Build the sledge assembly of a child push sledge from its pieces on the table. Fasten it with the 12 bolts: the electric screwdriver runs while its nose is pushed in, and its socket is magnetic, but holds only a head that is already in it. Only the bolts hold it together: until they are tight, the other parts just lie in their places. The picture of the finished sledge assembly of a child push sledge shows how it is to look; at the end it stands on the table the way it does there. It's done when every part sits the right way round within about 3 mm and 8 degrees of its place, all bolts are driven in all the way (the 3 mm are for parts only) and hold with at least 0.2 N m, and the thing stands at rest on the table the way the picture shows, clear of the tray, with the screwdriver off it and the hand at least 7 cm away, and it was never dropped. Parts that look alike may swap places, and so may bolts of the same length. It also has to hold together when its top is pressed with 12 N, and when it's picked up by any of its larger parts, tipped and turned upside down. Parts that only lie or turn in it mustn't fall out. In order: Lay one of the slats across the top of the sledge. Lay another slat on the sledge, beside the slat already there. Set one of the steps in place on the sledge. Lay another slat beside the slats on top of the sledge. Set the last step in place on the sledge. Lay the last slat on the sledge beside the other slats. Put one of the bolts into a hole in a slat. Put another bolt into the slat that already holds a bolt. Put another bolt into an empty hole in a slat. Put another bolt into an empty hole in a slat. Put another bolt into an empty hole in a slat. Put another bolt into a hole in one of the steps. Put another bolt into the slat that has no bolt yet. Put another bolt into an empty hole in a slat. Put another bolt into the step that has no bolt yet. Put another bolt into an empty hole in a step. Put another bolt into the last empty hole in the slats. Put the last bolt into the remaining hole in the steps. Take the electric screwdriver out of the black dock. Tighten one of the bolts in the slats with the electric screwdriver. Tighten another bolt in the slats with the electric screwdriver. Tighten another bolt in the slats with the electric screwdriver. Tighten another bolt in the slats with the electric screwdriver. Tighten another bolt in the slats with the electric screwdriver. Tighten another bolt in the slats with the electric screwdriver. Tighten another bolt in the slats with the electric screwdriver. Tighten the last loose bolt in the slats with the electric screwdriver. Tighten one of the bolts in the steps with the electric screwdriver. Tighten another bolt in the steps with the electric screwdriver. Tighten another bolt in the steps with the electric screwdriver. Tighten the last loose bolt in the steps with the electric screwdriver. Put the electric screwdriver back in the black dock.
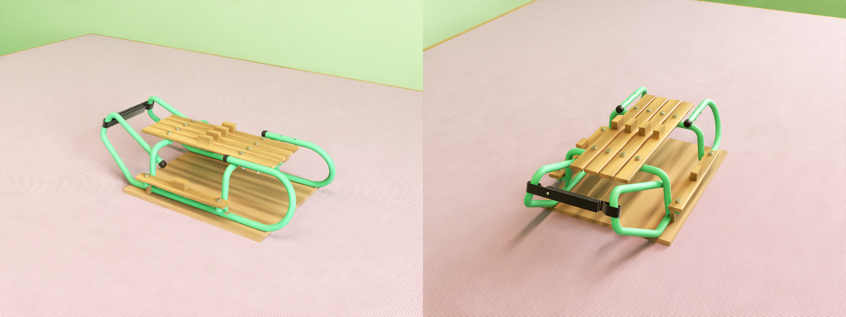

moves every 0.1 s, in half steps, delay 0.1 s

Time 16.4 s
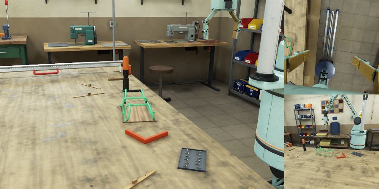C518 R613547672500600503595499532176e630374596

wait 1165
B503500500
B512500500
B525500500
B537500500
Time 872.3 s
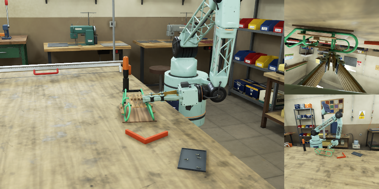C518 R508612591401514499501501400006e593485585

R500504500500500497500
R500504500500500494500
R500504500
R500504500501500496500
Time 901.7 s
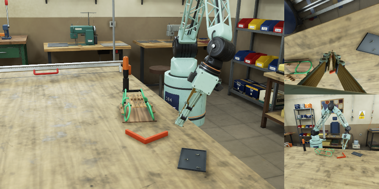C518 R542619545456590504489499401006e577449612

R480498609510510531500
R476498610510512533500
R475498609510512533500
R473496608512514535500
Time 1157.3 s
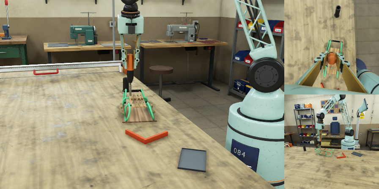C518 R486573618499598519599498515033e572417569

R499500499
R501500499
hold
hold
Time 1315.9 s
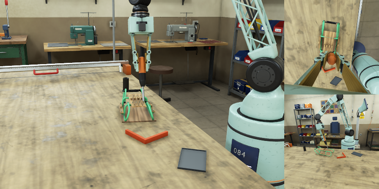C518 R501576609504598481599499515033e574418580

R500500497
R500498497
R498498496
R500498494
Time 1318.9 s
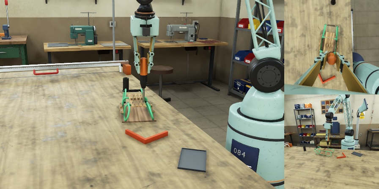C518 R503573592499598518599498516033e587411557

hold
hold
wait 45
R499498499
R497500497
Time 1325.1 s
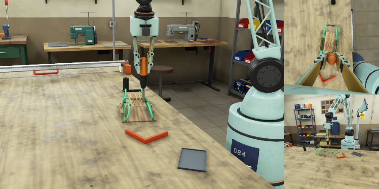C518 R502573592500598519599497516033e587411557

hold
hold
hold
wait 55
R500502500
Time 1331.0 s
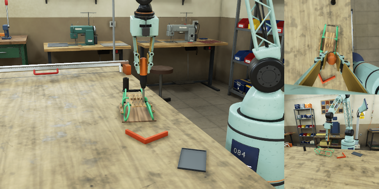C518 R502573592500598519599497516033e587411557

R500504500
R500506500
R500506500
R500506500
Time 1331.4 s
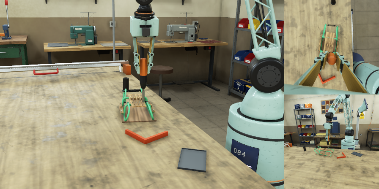C518 R502574592500598519599497516033e586411557

R500508500
hold
hold
hold
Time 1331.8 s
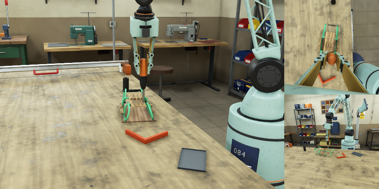C518 R502574592500598519599497516033e586411557

hold
hold
hold
hold
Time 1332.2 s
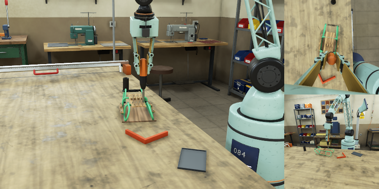C518 R502574592500598519599497516033e586411557

hold
R499506501
hold
hold
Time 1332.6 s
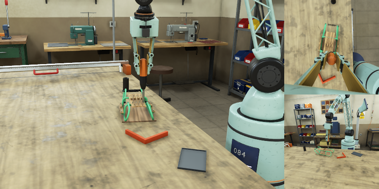C518 R502574592500598518599497516033e586411557

R501504501
hold
hold
hold
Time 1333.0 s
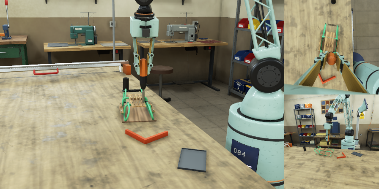C518 R502574592499598518599498516033e586411557

R500506503
hold
hold
hold
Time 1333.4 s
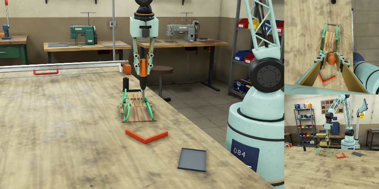C518 R502575592499598518599498516033e586411557

hold
hold
hold
hold
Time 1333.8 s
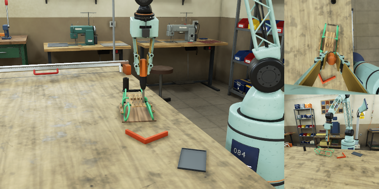C518 R502575592499598518599498516033e586411557

hold
R500506500
hold
hold
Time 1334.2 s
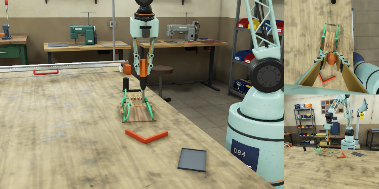C518 R502575592499598518599498516033e586411557

hold
hold
hold
hold
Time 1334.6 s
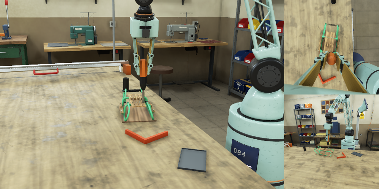C518 R502575592499598518599498516033e586411557

R501504501
hold
hold
hold
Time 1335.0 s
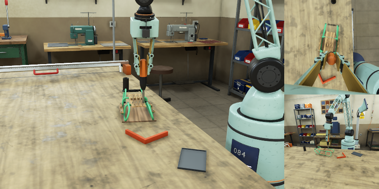C518 R502575592499598518599498516033e586411557

hold
hold
hold
hold
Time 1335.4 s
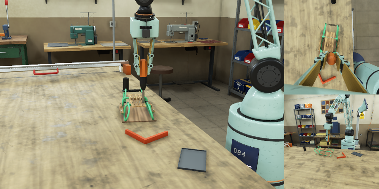C518 R502575592499598518599498516033e586411557

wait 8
R501500501
R501498501
R500496500
hold
hold
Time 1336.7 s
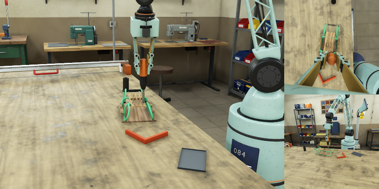C518 R502574592499598518599498516033e586411557

hold
hold
hold
hold
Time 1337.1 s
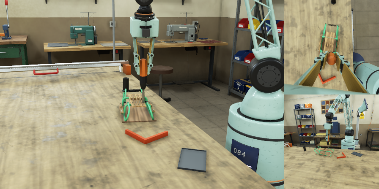C518 R502574592499598518599498516033e586411557

hold
hold
hold
hold
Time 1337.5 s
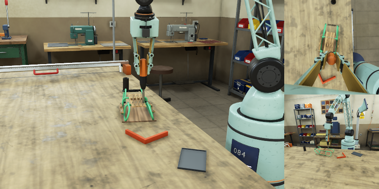C518 R502574592499598518599498516033e586411557

hold
hold
hold
hold
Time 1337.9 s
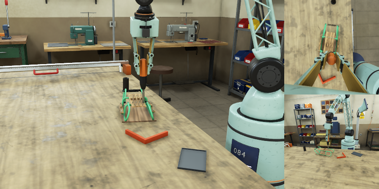C518 R502574592499598518599498516033e586411557

hold
hold
hold
hold
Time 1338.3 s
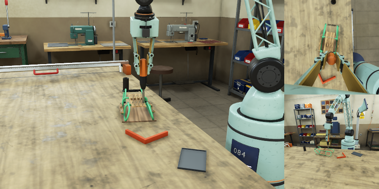C518 R502574592499598518599498516033e586411557

hold
hold
hold
hold
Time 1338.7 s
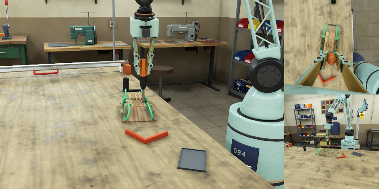C518 R502574592499598518599498516033e586411557

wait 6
R499500504
R499500510499500499500
R498502517496502499500
R497502521493502499500
R497504524493500499500
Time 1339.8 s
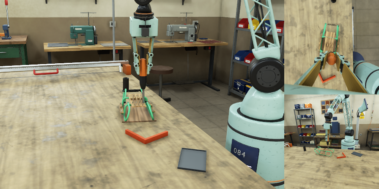C518 R502575593500599514599498516033e585412559

R496504526493500499500
R497504527492500500500
R497506527492500500500
R497506524493502499500
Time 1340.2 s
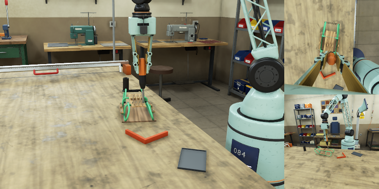C518 R501575598502600502599498516033e581413565

R497506524493502499500
R497506524494500500500
R499508526494500500500
R497508524493500499500
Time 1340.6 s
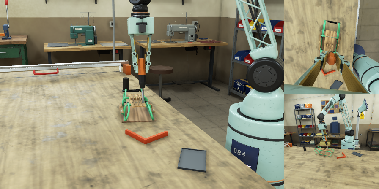C518 R500576604504599488599498516033e575417575

R497508524492500500500
R498508523493500499500
R498508520493500499500
R498508517493500499500
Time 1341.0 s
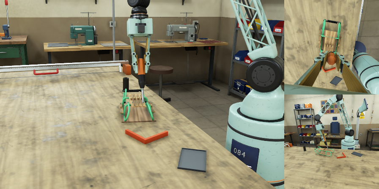C518 R500578609505597477599499516033e571421583

R499508513493500499500
R499506507
R500500503500500500500
R501496499
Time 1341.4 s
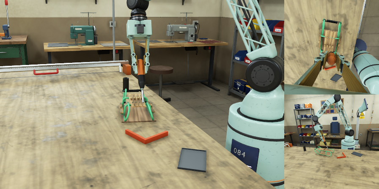C518 R499579611506596471599499516033e568423587

R501492499
R499486499
R493476499503500500500
R487472499504502501500
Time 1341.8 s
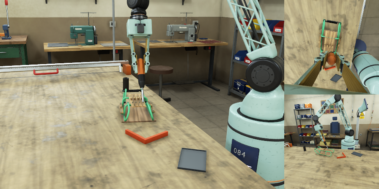C518 R499578611505596473599499516033e569422586

R480478498509502502500
R477488498510500501500
R483492498507500501500
R490494499
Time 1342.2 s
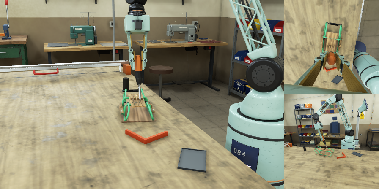C518 R495574610505598480599498516033e571420581

R497496500500500503500
hold
hold
hold
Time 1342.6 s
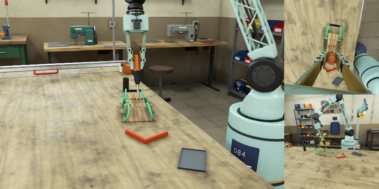C518 R494573611503598481599500516033e571420581

hold
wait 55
R501500493
R506504484
R508506483
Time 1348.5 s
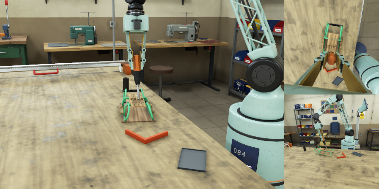C518 R495574609504598481599499516033e571420580

R504504487
R501504493
R501504499
R501502499
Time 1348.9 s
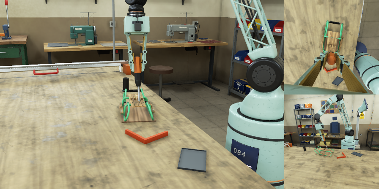C518 R495575607504598481599499516033e571419579

R501500499
hold
R500498497
R501498496
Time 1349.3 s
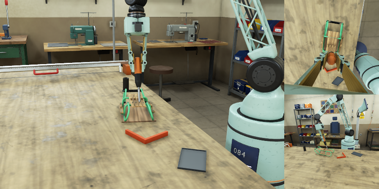C518 R495576607503598481599500516033e571420579

R501498496
R502496491503500500500
R504494487506500500500
R503494481508500500500
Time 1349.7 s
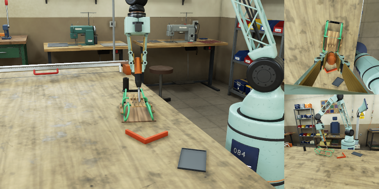C518 R496575605503599485599500515033e573418577

R504494477511500499500
R504492474513500501500
R504494474514500499500
R504496474514498499500
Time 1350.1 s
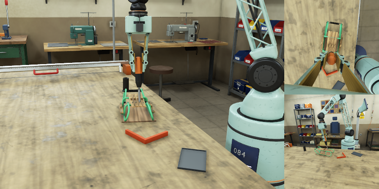C518 R497574600501600496599500515033e578415568

R504494474514498499500
R504496474514500499500
R504498474514500499500
R503498476514500499500
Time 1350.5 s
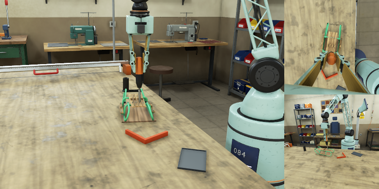C518 R497573594500600509599499515033e582413561

R504498477513500501500
R502500483510500498500
R499500489507500498500
hold
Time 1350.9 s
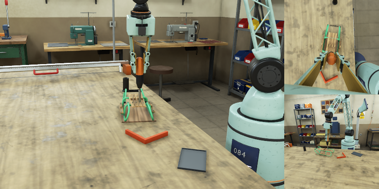C518 R498573590499598519599498515033e584412556

R501500501500500500500
R502502504
R500502503501500499500
hold
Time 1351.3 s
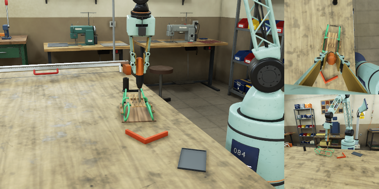C518 R498573591499598518599498515033e584412557

R500502500
hold
hold
hold
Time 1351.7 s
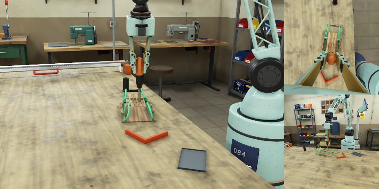C518 R498573591499598519599498515033e584412557

hold
hold
hold
hold
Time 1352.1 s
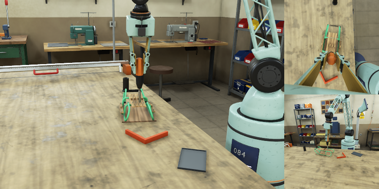C518 R498573591499598519599498515033e584412557

hold
hold
hold
hold
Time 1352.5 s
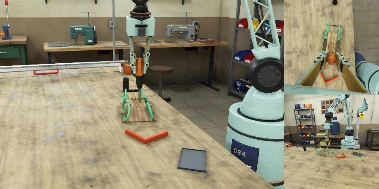C518 R498573591499598519599498515033e584412557

hold
hold
hold
hold
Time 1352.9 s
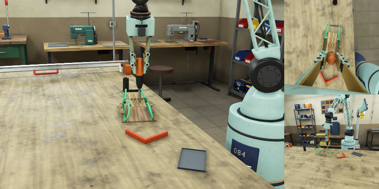C518 R498573591499598519599498515033e584412557

hold
hold
hold
hold
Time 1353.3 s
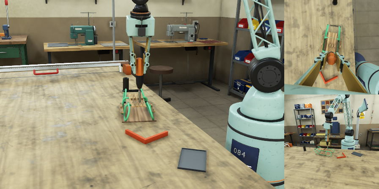C518 R498573591499598519599498515033e584412557

hold
hold
hold
hold
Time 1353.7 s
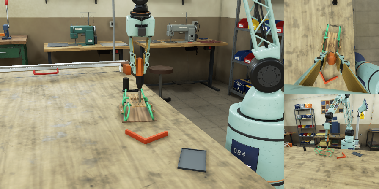C518 R498573591499598519599498515033e584412557

hold
hold
hold
hold
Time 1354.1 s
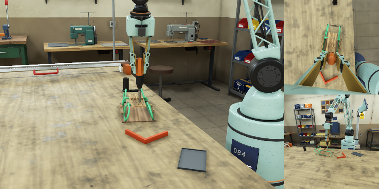C518 R498573591499598519599498515033e584412557

hold
hold
hold
hold
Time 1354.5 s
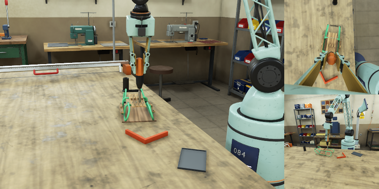C518 R498573591499598519599498515033e584412557

hold
hold
hold
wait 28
R500500500
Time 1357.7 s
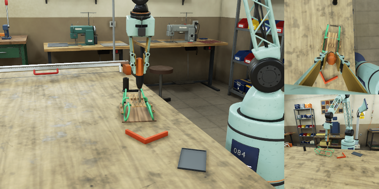C518 R498573591499598519599498515033e584412557

R500502500
R500504500
R500506500
R500508500
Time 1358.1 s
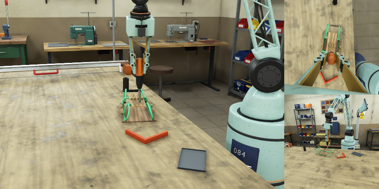C518 R498574591499598519599498515033e583412557

R500508500
hold
hold
R501506501
